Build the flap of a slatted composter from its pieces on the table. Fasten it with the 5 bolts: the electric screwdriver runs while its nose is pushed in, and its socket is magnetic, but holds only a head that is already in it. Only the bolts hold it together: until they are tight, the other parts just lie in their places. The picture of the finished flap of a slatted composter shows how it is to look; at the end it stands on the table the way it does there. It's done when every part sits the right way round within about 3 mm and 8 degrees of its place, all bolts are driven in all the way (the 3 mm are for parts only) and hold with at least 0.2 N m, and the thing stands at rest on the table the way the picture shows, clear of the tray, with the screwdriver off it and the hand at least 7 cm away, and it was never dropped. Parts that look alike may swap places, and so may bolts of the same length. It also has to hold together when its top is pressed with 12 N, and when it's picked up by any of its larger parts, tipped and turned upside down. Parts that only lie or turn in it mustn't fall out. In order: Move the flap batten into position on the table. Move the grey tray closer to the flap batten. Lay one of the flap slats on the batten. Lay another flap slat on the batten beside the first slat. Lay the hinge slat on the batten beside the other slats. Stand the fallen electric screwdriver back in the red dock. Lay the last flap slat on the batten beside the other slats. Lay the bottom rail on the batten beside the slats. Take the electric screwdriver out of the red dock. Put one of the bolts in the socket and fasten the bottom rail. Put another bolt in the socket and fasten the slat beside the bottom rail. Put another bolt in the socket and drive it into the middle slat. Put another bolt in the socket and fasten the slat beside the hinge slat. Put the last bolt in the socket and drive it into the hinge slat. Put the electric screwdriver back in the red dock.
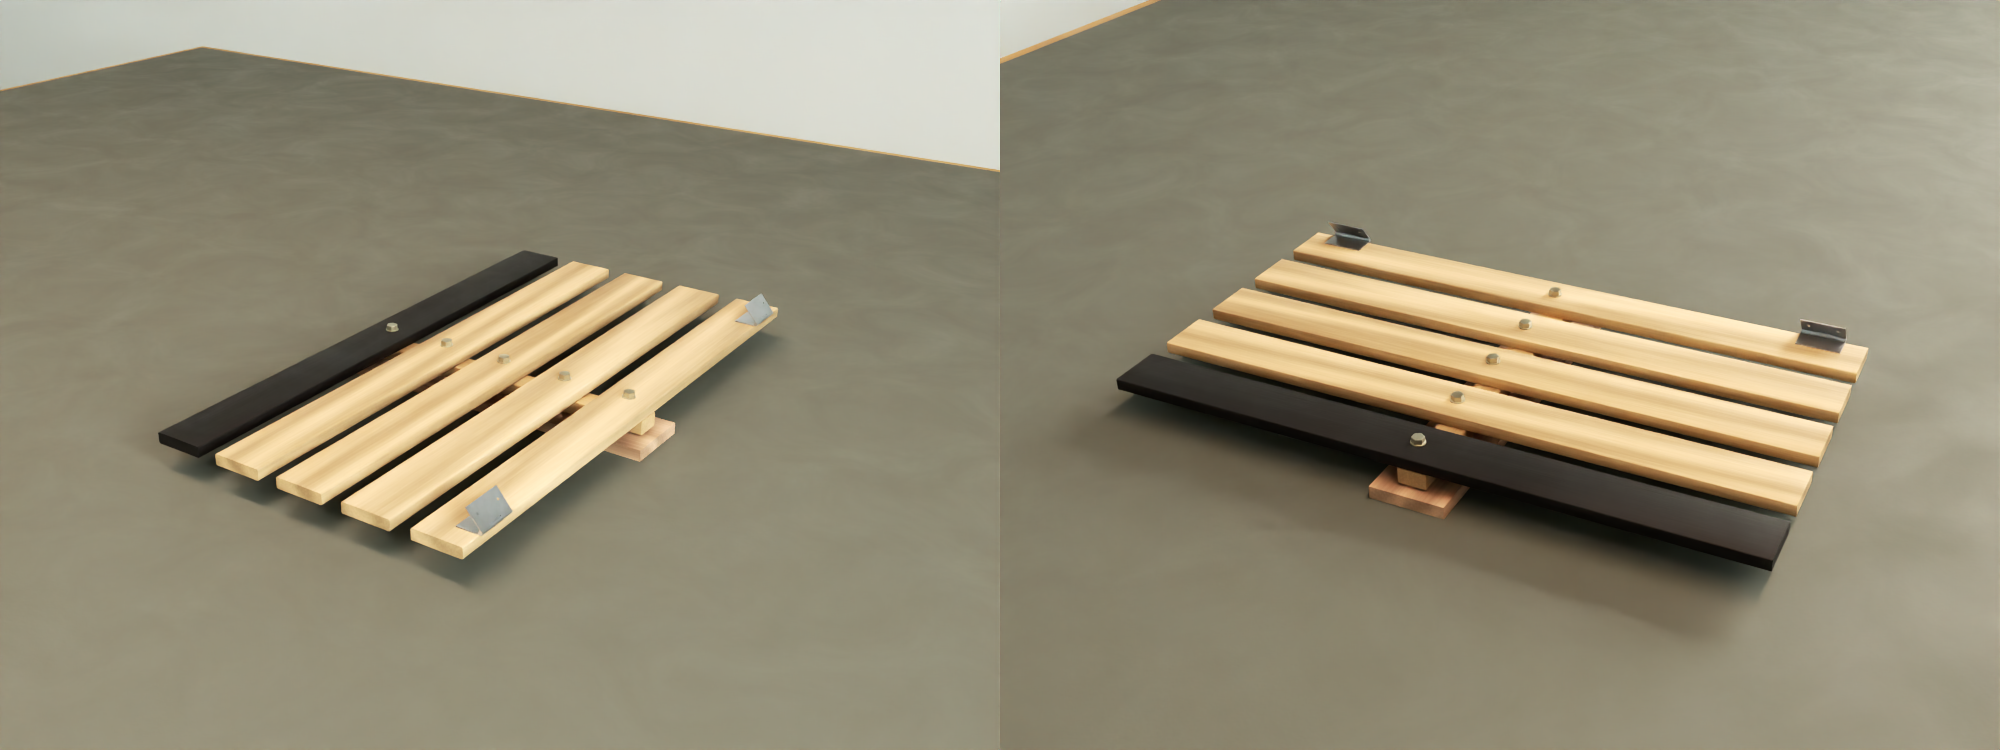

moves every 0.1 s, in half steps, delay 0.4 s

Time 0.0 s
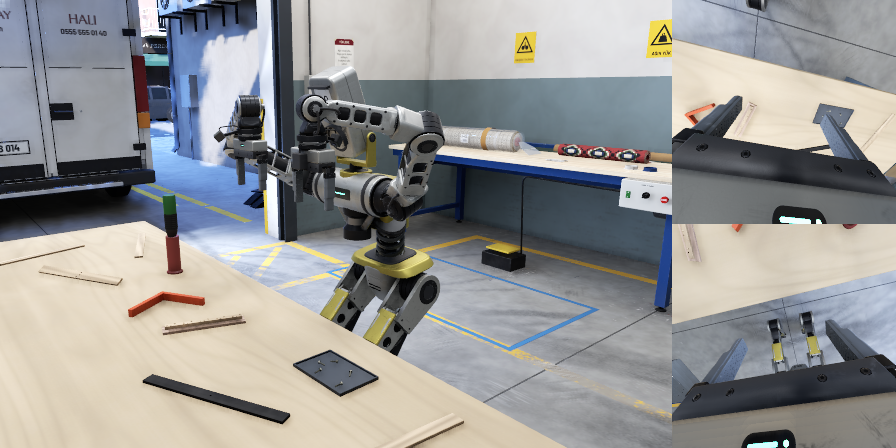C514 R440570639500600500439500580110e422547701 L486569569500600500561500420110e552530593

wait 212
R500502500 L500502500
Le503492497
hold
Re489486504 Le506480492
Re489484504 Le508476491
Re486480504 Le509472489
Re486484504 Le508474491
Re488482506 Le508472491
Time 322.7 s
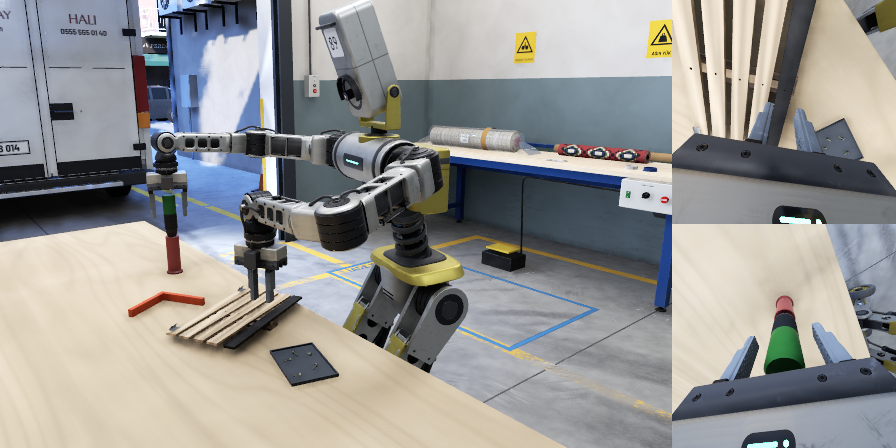C514 R375595657500600501595500531076e437545694 L456620553500600500591500458030e501562496

R500500500500500500460
R500500500500500500460
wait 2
R500500500500500500460
R498500499499500502462
hold
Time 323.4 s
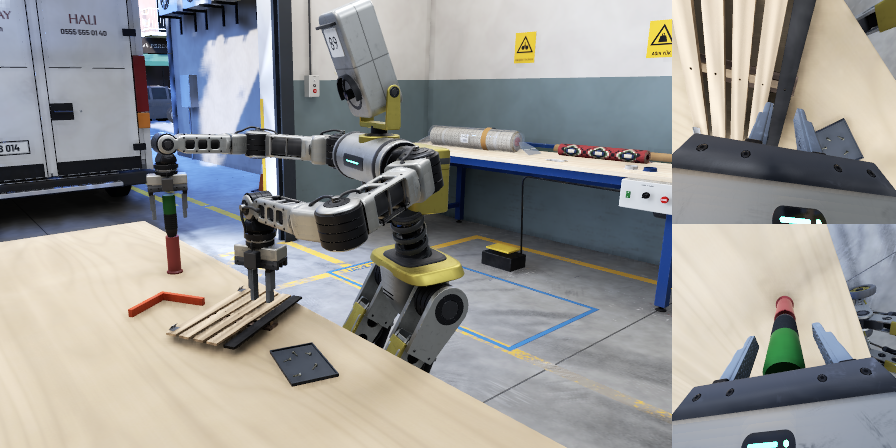C514 R375596657500600501595500531076e437546694 L456620553500600500591500458030e501562496

hold
hold
hold
hold
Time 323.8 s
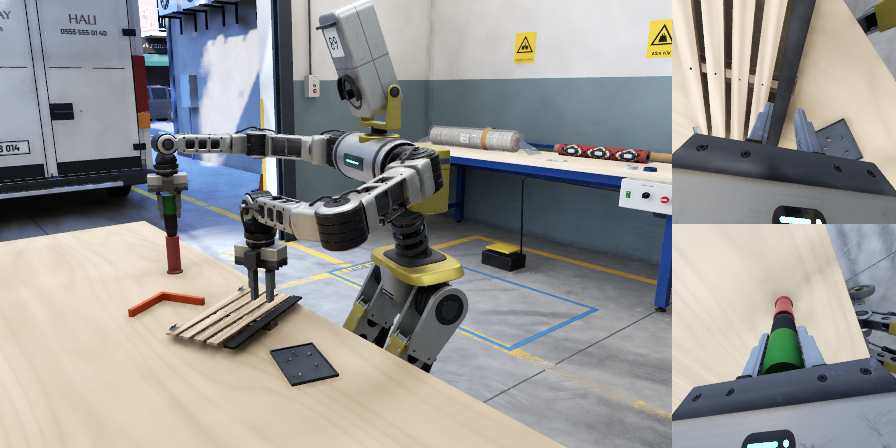C514 R376596657500600501595500531037e437546694 L456620553500600500591500458030e501562496

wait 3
R498488499e500488500
R498470499 Le500496500
R498444499
R502426501
R503420500
R503416497
R500418497
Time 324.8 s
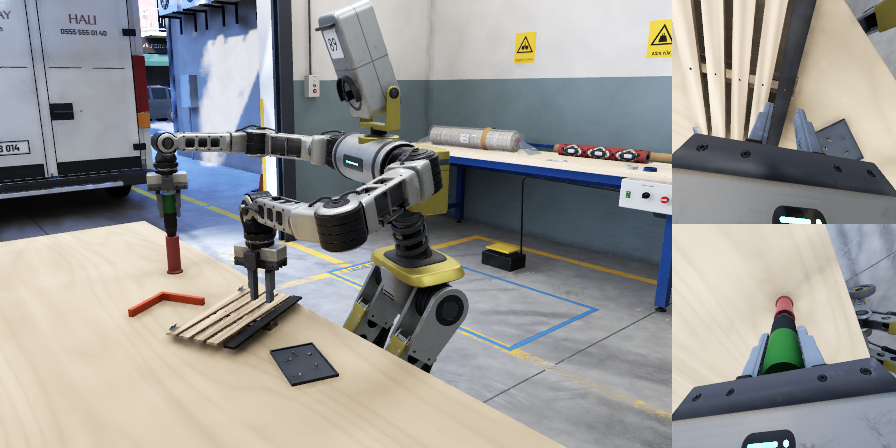C514 R376594657500600500595500531037e437544695 L456620553500600500591500458030e501562496

R500424500
R500438500
R500454500
R500474500
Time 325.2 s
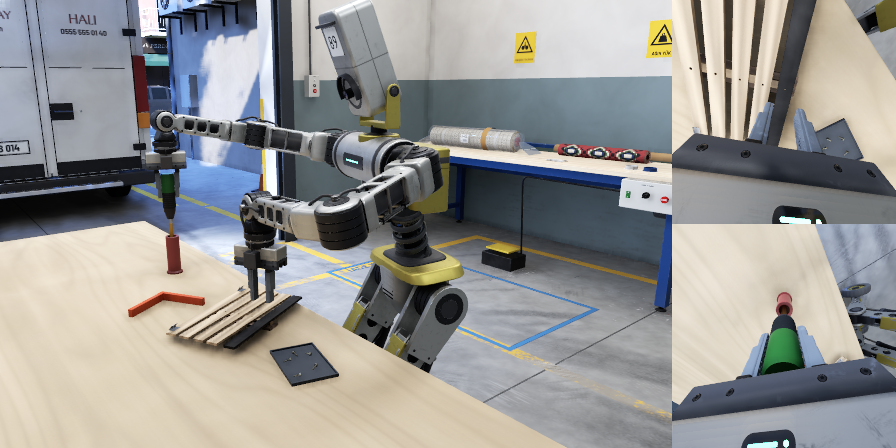C514 R376578657499600500595501531037e437538693 L456620553500600500591500458030e501561496

hold
hold
hold
hold
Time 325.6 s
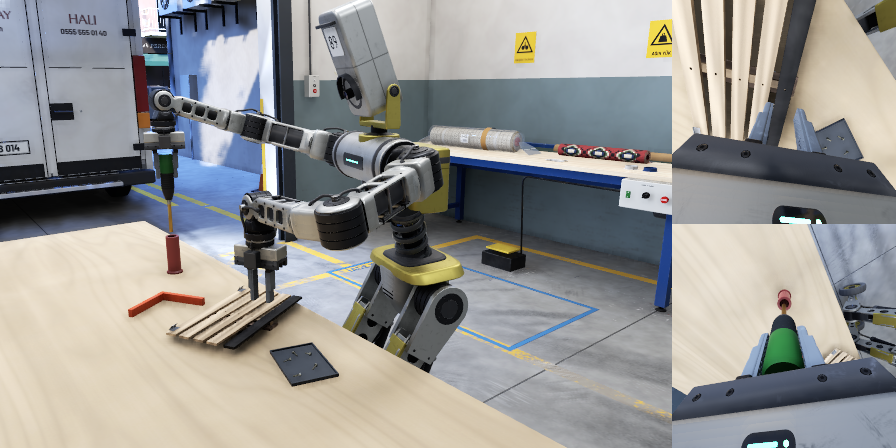C514 R376565657499600500595501531037e436533690 L456620553500600500591500458030e501561496

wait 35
R505498494500496500500 L504502495500500500503
R513498477500490500500 L510504485
R525500456500480500500 L517506470500502500495
R537504432500468500500 L528510453
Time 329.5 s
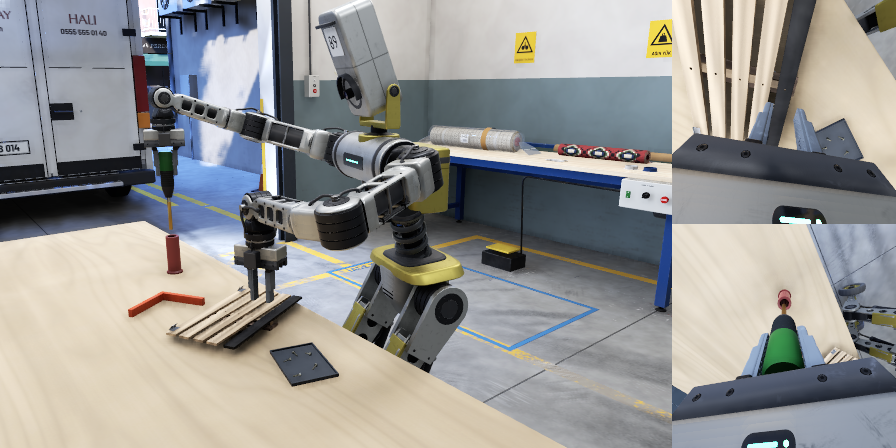C514 R376564657499600500595501531037e436532689 L456620553500600500591500458030e501561496

R545508416498460499500 L538512441500502500492
R550510407500456497500e491500477 L544516433500502500500
R553510404500456500500 L545518429500502500496
R554510402500454500500 L547520427500502500500
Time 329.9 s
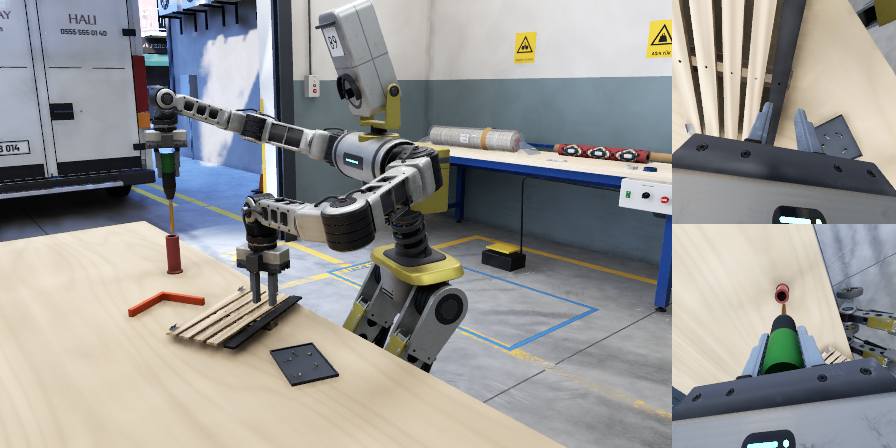C514 R379565651499600500591501541037e436533689 L459621549500600500591500458026e504561494

R554510402500454500500 L547518427500504500497
R554508402500454500500 L547518427
R553508404498454499500e487494446 L545516426500502500497
R550506404498454499500 L547516427500502500500
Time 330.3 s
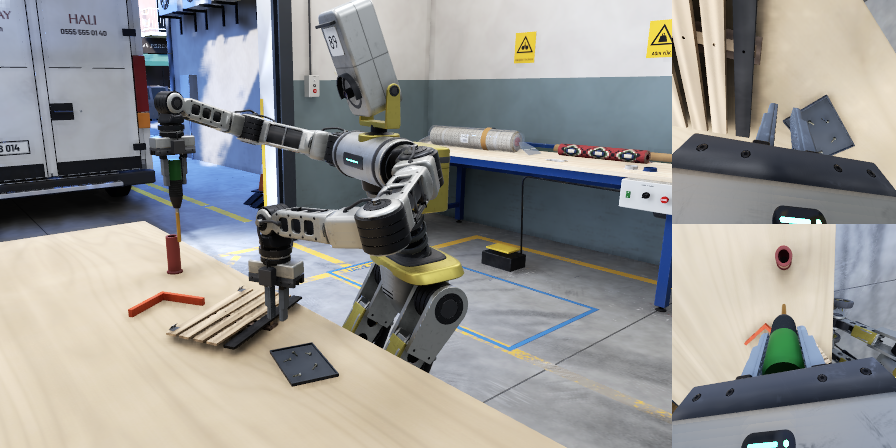C514 R390567631499600500574500567037e434534685 L468624534500600500590500456019e519560487

R549504405500456500500 L544516430500504500497
R545504410500458500500 L542516436
R539504424500464500500 L534512445
R531504443500472500500 L524508461
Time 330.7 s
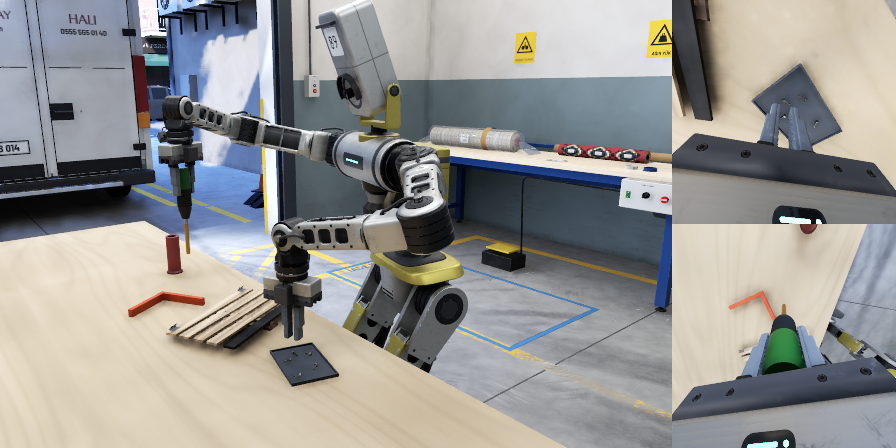C514 R401570610500600500547500588037e431534675 L477628518500600500589500455013e536559482

R520502462500482500500 L515506476498502499500
R508500484 L506504489
L503500497500500500500
hold
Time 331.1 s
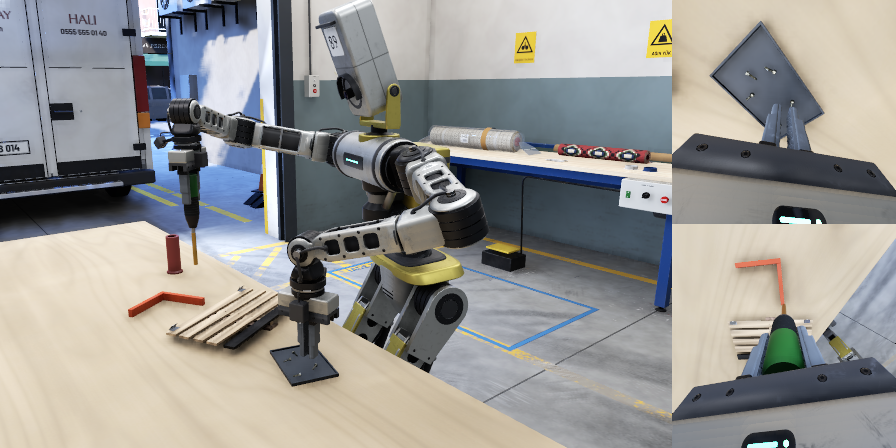C514 R410571592500600500519500598037e429534661 L485631506499600500588501453010e550556482

hold
hold
hold
hold
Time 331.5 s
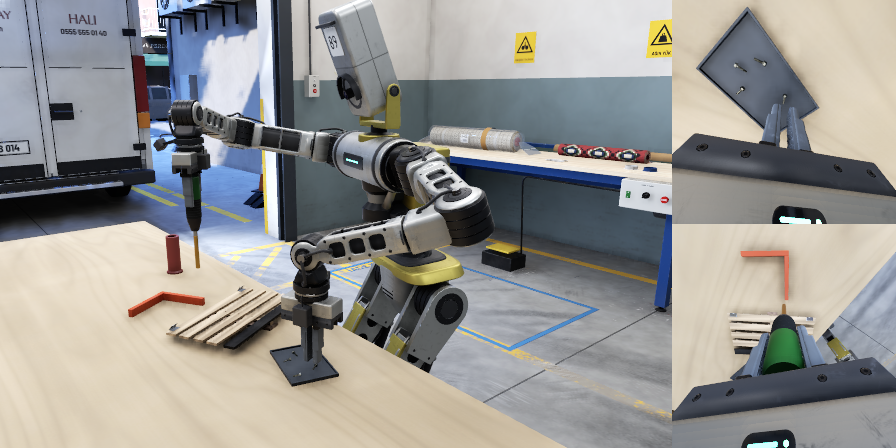C514 R411572589500600500514500599037e429534657 L487632503500600500588500452010e552555482

hold
hold
hold
hold
hold
hold
hold
hold
hold
L500500500
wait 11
L500502500
L500510500500496500500
L500520503500492500500
L500520503
L502516501500496500500
L500512500
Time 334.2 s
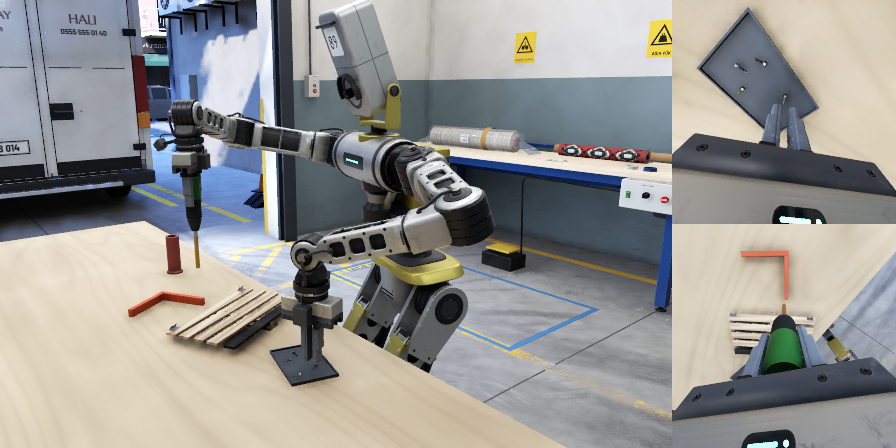C514 R412572589500600500514500599037e429534657 L487632503500600500588500452010e552555482

L500510500
L499508502
L499508502
L500504500e494494498
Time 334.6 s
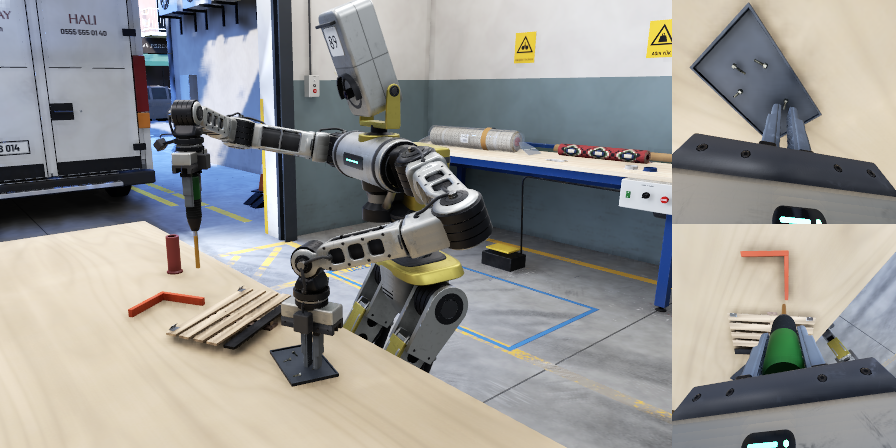C514 R412572589500600500514500599037e429534657 L487635504500600500590500456010e551556482

Re500494503
Le499500502
hold
hold
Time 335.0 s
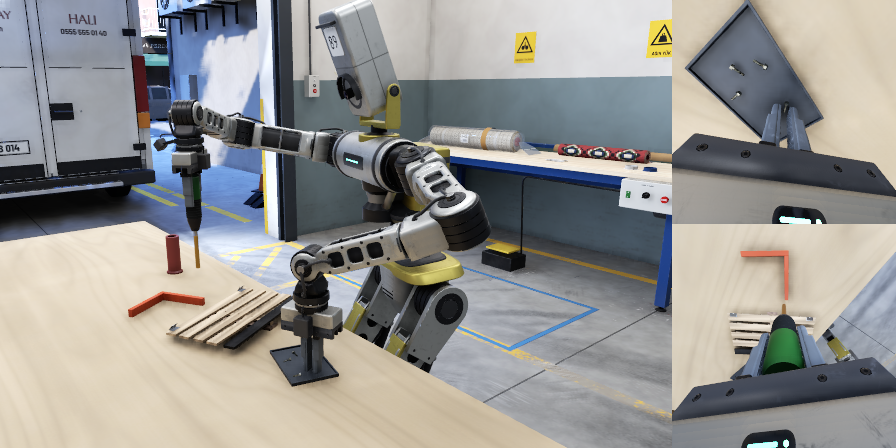C514 R412571589500600500514500599037e429534657 L487637504500600500590500457010e551557482

hold
hold
hold
hold
